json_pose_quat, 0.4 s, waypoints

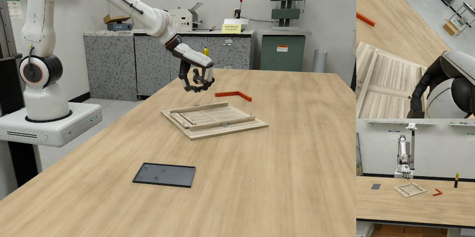R 613 152 873, 3 1 -100, 95 32 3, 0, tips 24 59 154, 27 74 155, 9 63 94, -14 59 83, -30 58 75. Base. Camera 858 -901 1167, -28 90 -34, 96 29 -1
{"arm": {"position": [0.613, 0.152, 0.873], "rotation": [0.010, 0.582, 0.813, 0.011], "gripper": 0.000, "thumb": [0.024, 0.059, 0.154], "index": [0.027, 0.074, 0.155], "middle": [0.009, 0.063, 0.094], "ring": [-0.014, 0.059, 0.083], "little": [-0.030, 0.058, 0.075]}, "base": [0.000, 0.000, 0.000]}

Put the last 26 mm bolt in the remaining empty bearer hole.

{"arm": {"position": [0.587, 0.072, 0.854], "rotation": [0.006, 0.548, 0.836, 0.002], "thumb": [0.024, 0.061, 0.153], "index": [0.027, 0.073, 0.155], "middle": [0.009, 0.062, 0.094], "ring": [-0.015, 0.059, 0.083]}}
